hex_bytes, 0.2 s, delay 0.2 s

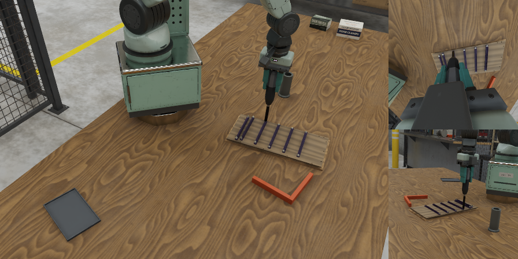R 258 643 983, 1 100 2, 91 0 -41, 30. Camera 809, 1 65 76, 100 -1 0

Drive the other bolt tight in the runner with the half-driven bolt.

800800800800800800FFF
